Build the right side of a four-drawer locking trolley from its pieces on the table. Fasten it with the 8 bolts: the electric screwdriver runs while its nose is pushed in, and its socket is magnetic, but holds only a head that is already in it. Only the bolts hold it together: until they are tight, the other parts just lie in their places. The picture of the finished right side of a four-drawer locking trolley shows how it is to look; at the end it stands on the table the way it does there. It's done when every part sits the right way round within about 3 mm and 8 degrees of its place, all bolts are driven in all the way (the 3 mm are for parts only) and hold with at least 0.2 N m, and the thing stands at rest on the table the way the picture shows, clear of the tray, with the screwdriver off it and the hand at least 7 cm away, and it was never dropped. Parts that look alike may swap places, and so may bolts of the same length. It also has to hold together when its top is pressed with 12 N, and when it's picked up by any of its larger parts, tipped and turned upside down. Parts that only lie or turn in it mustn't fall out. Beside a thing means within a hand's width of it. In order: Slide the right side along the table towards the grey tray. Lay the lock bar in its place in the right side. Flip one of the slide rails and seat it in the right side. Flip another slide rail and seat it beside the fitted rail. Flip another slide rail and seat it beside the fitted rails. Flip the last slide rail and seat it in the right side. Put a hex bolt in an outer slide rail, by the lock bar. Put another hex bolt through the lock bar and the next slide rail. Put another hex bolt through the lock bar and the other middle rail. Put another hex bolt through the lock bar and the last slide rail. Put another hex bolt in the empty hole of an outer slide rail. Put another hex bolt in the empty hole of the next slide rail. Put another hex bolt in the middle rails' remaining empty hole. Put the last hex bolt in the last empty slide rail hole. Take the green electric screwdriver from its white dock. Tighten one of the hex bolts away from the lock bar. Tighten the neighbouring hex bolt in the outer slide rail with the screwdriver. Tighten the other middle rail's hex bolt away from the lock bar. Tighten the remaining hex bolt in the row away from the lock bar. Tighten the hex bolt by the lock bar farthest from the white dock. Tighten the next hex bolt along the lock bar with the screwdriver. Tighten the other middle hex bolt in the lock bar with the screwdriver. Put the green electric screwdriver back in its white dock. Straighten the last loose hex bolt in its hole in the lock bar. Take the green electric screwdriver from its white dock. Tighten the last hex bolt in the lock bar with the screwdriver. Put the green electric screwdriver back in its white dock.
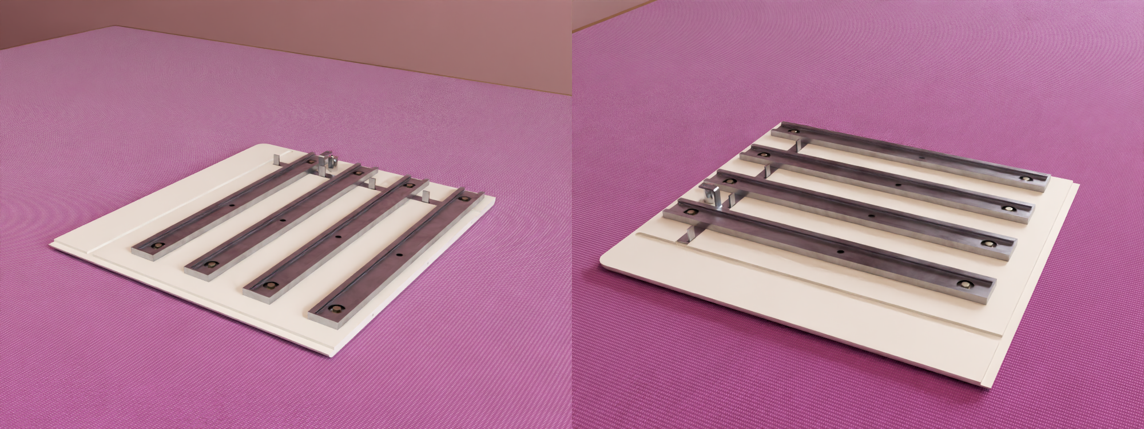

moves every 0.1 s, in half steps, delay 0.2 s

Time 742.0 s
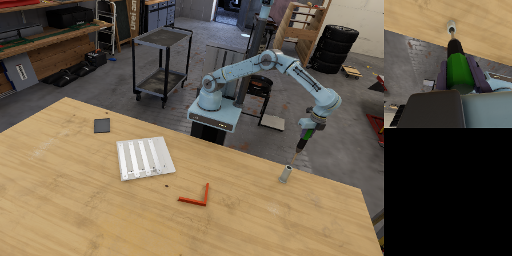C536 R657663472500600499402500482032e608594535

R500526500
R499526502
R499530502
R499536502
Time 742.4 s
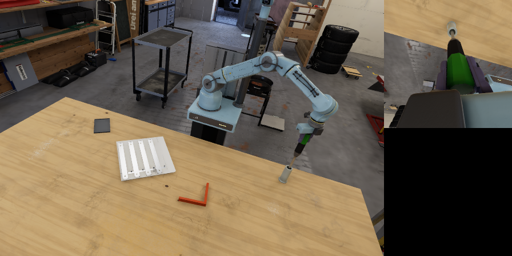C536 R657669471500600499402500482032e609596534

R500542500
R500544500
R498548501
R498546501e513518497
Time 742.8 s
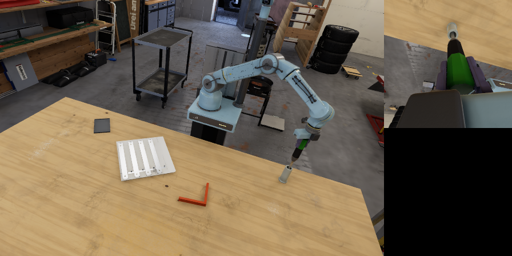C536 R658679472500600499402500482032e610599532

R499540502
R501532502
R502520501
R500512500
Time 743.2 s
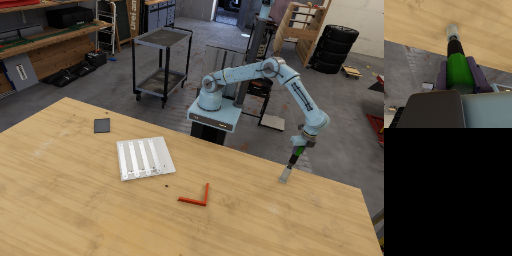C536 R658689472500600499402500482032e613603531

R499512502
R498510501
hold
hold
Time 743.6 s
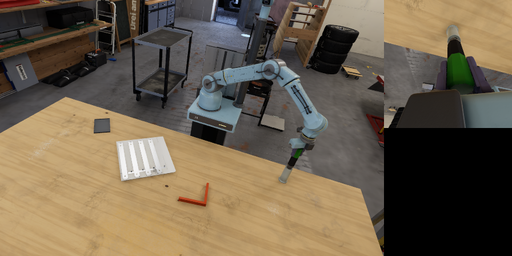C536 R657692472500600499402500482032e613604530

hold
hold
R500500500500500500515
R500500500500500500512
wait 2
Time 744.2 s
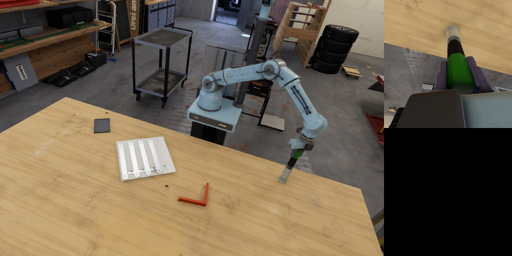C536 R657692472500600499402500482043e613604530

hold
R502498501
R506492502
R506480502
R502466501
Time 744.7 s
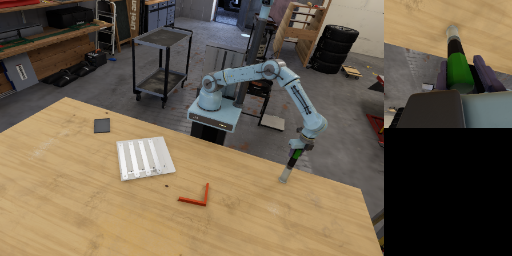C536 R658691472500600499402500482045e613604531

R500450500
R499436498
R499430498
R499434498
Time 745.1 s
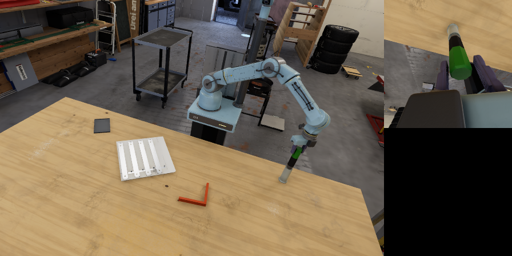C536 R658682472500600499402500482045e611600533

R501446498
R500462500
R500482500
hold
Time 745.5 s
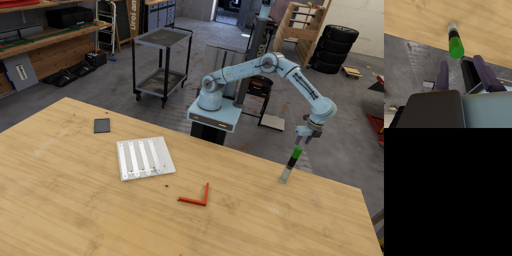C536 R658669472500600499402500482045e609596534

hold
hold
hold
hold
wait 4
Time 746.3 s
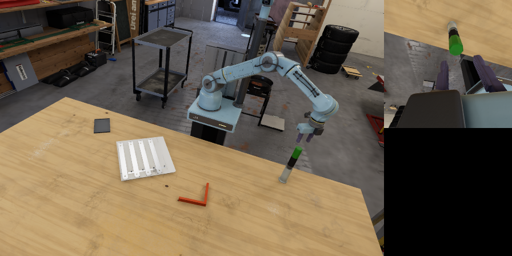C536 R658668472500600499402500482045e609596534

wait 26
R500500500500500500505
R494492500500504500500
R484482500500510500500
R457482498500526500500
R428492499500548500500
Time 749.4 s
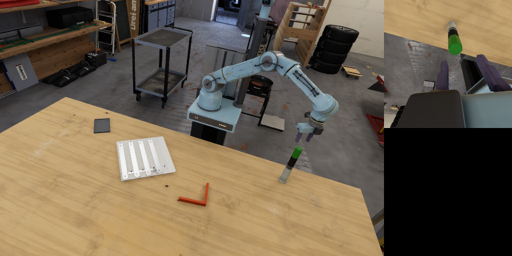C536 R657666472500600499401500485050e608594535

R405498497500560500500
R397498496502566501500
R395498496501568502500
R394500500501566502500
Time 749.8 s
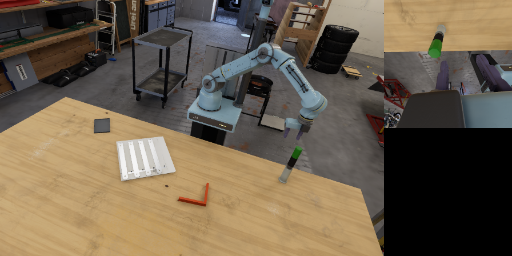C536 R638665471500600500404500528050e601586538

R394500502502566501500
R393500497502568501500
R395500498501566502500e479480509
R396502500499566502500
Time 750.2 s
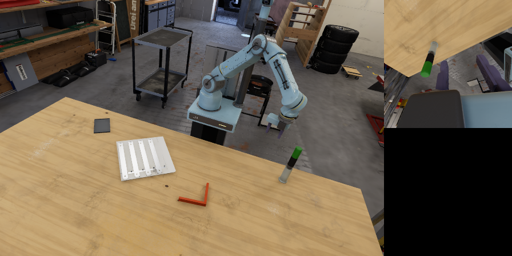C536 R614665471499600501430499572050e593579541

R396500500500568500500
R394498500502566501500
R395498498502566501500
R395500498502566501500
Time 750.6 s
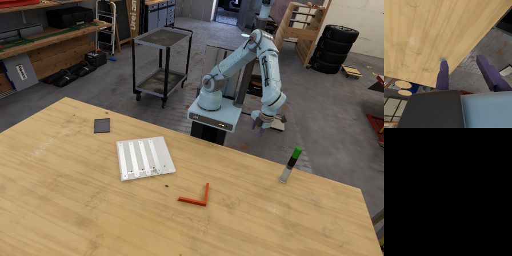C536 R591665471499600502475498597050e588576542

R393500495502568501500
R391500495502568501500
R397500496500566500500
R397500496500566500500
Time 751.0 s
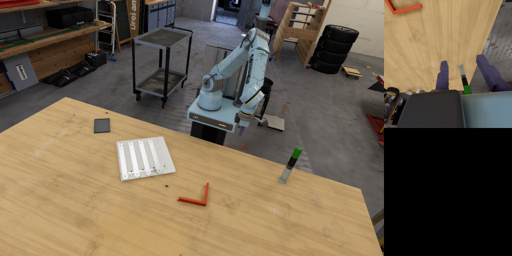C536 R567665470501600503527497596050e583575539

R397500498500566500500e483514472
R396500500500566500500
R396500500500566500500
R394500500501566498500
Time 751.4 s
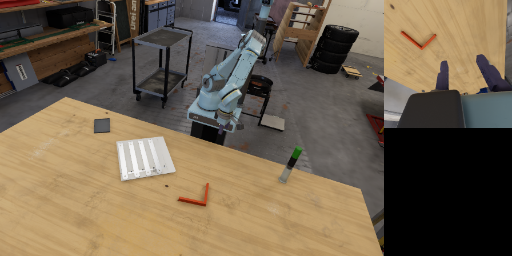C536 R545665470503600503570496571050e578578533

R392502499501566498500
R392500499500566500500
R392500499500568500500
R395500498500566500500
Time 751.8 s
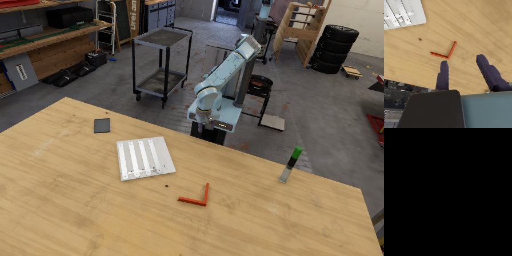C536 R524665470505600501594495533050e572581526

R393502495500566500500
R394508493498566499500
R404528494498560499500
R418554498500552500500
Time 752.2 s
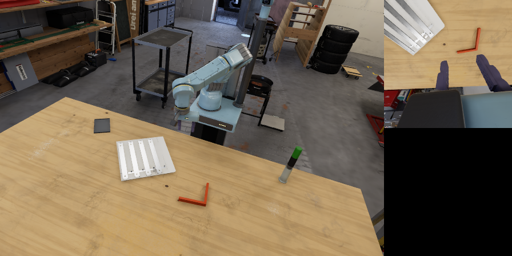C536 R498666468505600499597494476050e559591514

R445580497500534500500
R474598497499516502500
R495606496
R504606495498500499500
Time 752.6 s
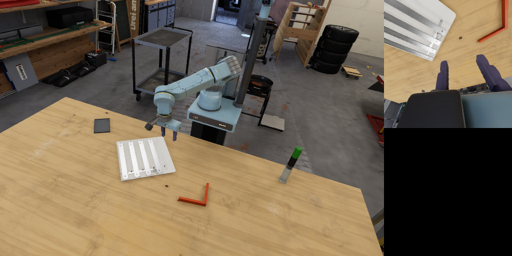C536 R484682468505600497586494450050e551604504

R502608499e496564468
R502606501
R502608501
R499604498
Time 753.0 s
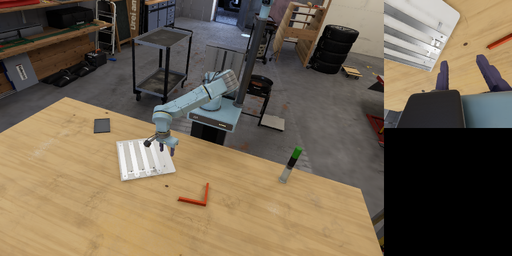C536 R485705467505600497586494449050e549618497

R499590498
R500568500
R501544502
R501534502
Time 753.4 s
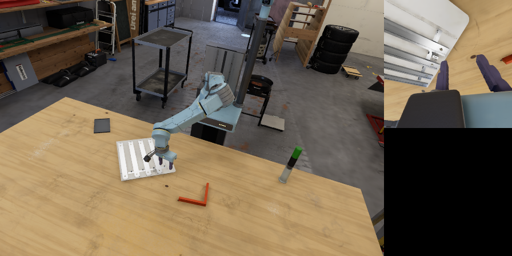C536 R485725467505600497586494449050e547631493

R502522501
R500508500
hold
hold
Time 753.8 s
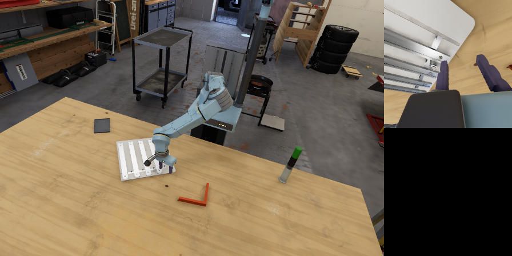C536 R485730467505600497586494450050e546634492

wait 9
R502508501
R501516502
R501518502
R499516502
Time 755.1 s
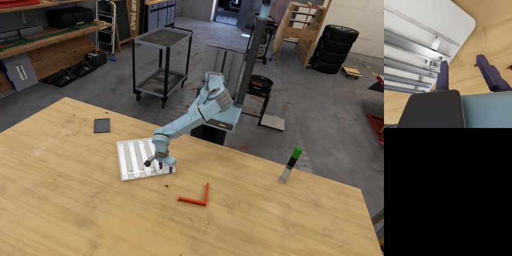C536 R485731468505600497586494450050e546635492

R500514500
R500510500
hold
R502502501
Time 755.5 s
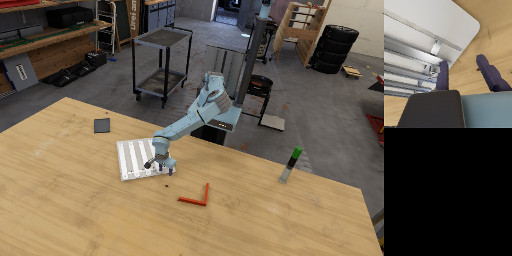C536 R485734468505600497586494450050e546637492

hold
hold
hold
hold
R498502501
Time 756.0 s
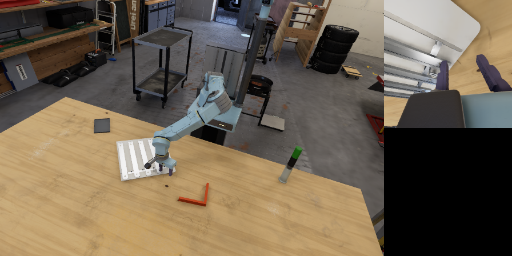C536 R485735468505600497586494450050e546637492

hold
hold
R498502501
R495502503
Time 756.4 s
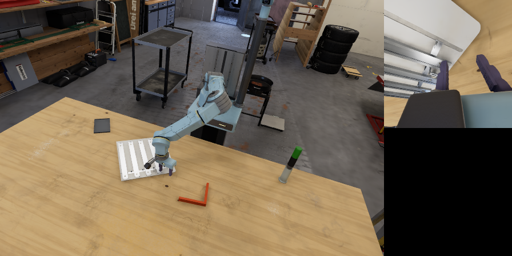C536 R485735468505600497586494450050e546637492

R495500503
hold
R498502501
R495502503
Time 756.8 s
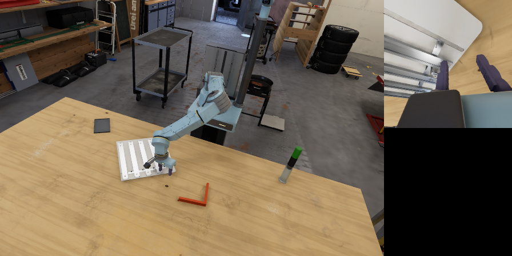C536 R484734468505600497586494450050e545637492

hold
R498502501
R498502501502500501500
hold
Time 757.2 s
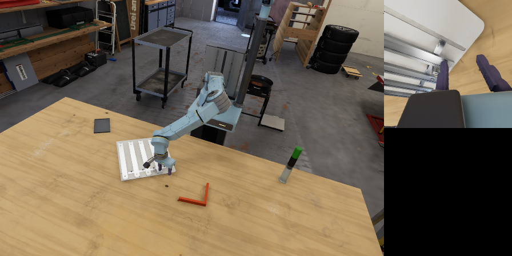C536 R484734469505600496586494450050e545637492

R498502501
R498502501
R498502501498500499500
R498502501497500495500
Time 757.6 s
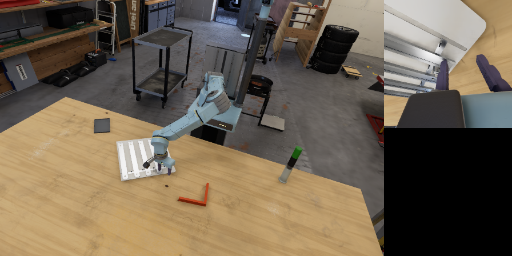C536 R483734469505600497586494449050e544637492

R498500501494500490500
R498500501493500488500
R498502501492500485500
R498502501490500483500
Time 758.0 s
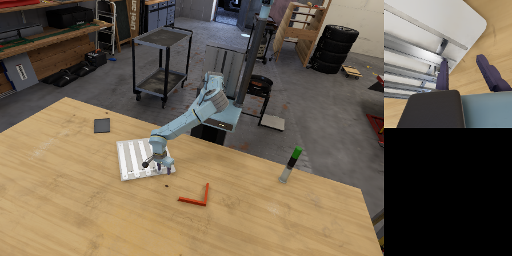C536 R483734469509599494586489450050e542636492

R498500501490500485500
R498500499490500485500
R498502499490500483500
R498502501492500483500
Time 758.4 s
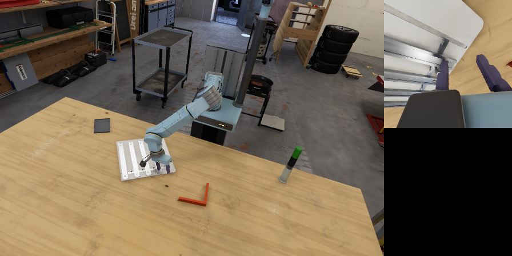C536 R482734469522596486583474451050e531633495

R499502502496500493500
R499502502506500510500
R500504500514500523500
R500504500517500530500
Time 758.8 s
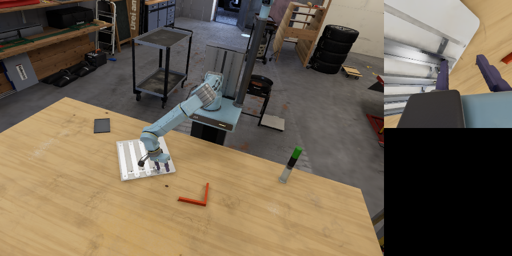C536 R482734470528594483582467452050e526632496

R500504500517500530500
R500504500516500525500
R500502500511500520500
R501502498507500512500
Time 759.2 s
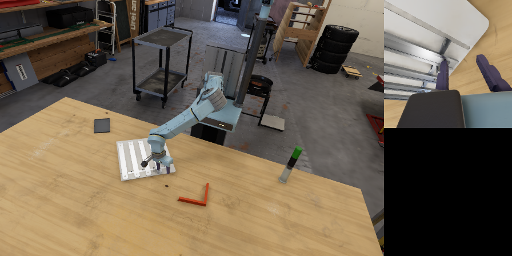C536 R482734470506600496586493450050e542636492

R502502499
R502502499501500502500
R502502499
hold
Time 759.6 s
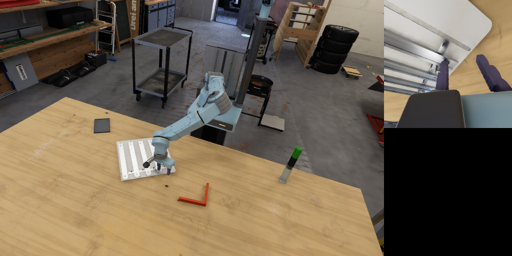C536 R482734470500600499586499449050e546638492

R502502499
R502502499
R502502499
hold
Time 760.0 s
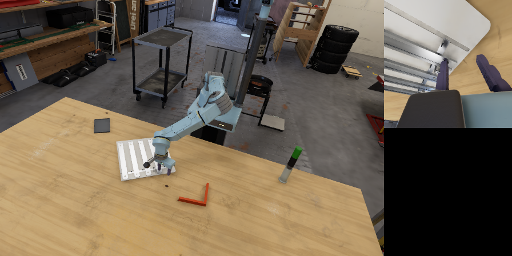C536 R483734469500600500586500449050e547638492

hold
hold
hold
hold
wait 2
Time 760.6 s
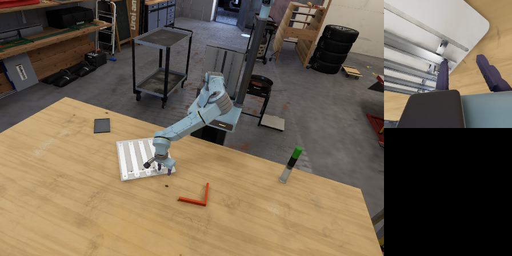C536 R483734469500600500586500449050e547638492

R500500500
hold
R500498500
R500496500
R500492500
R499488502
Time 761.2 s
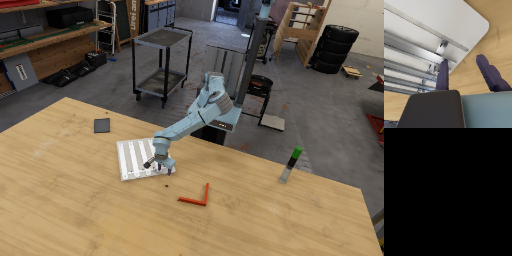C536 R483734469500600500586500449050e547638492

R500482500
R502480501
R506486514498500501500
R512494530495500503500
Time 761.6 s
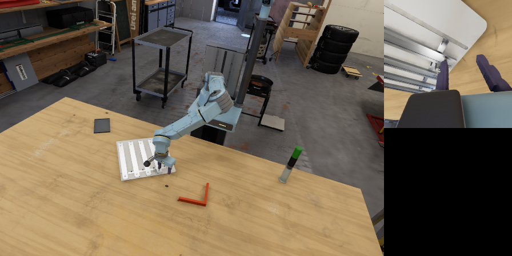C536 R483731469500600499586500449050e548635492

R522494550493500504500
R525494559492500506500
R521494551493500504500
R515496535495500503500
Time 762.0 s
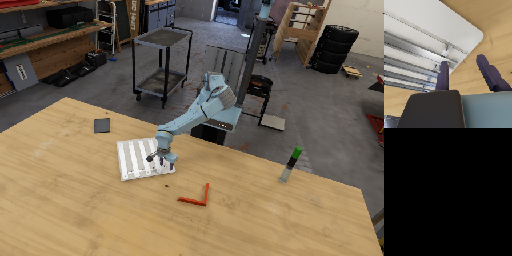C536 R487729477498600495586500449050e552628494

R508498517
hold
hold
hold
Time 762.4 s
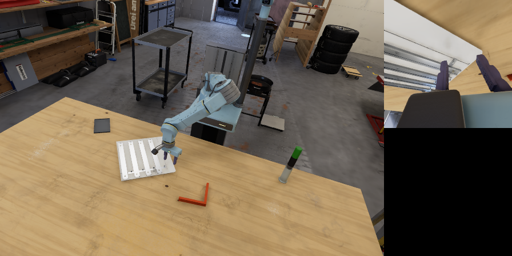C536 R489728484496600492586500449050e553624495

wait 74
R500498500
R500486500500502500500
R502476499500508500463
R511480499502526499500
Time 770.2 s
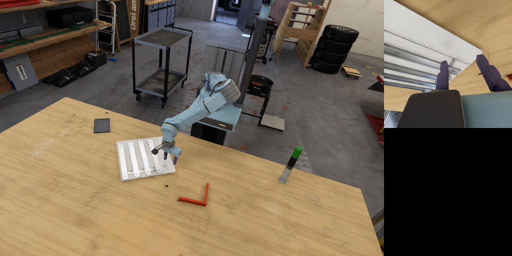C536 R489727484496600492586500449050e553624495

R519492497505544495500
R524496496505552495500
R524494494505558495500
R524494494504554495500
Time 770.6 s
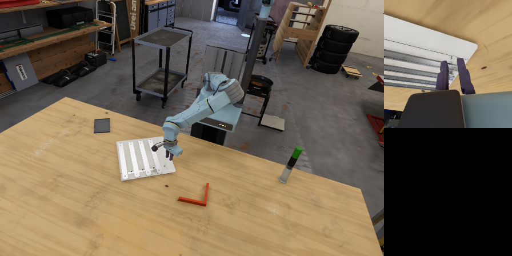C536 R493724483496600496568500426013e559624495

R522498494504550495500e530522498
R516508496501538496500
R509516496501522498500
R504522499501512498500
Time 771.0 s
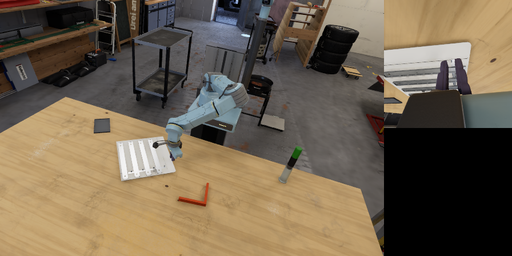C536 R497724482499600499539500408013e564628495

R502522501
R500514500
hold
hold
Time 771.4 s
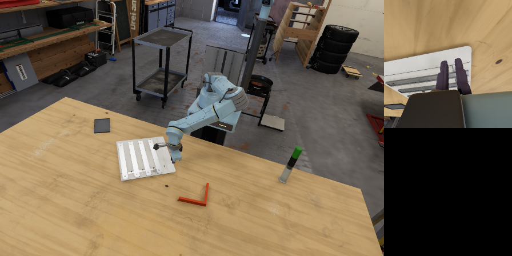C536 R498728482500600499532499405013e565632494

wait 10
R490500497
R479502494
R465504490
R458506488
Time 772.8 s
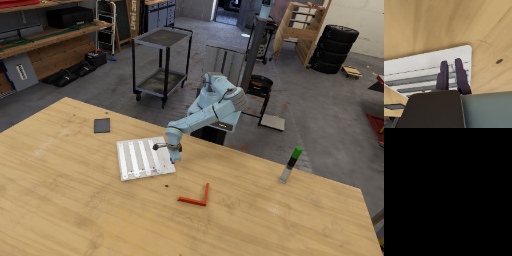C536 R496728481500600499532499405013e564632494

R464508488
R477512492
R489516495
R495518496
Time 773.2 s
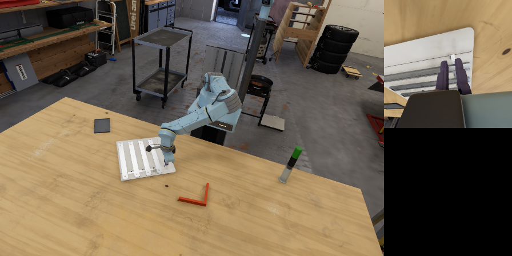C536 R488730479500600500532500405013e556636492

R498518499
R500516500
R501512498
hold
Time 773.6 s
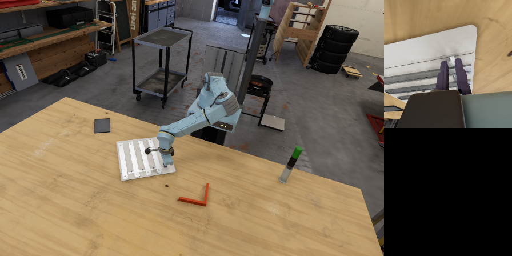C536 R488734478500600499532500405013e555639492

hold
R500500500500500500487
hold
hold
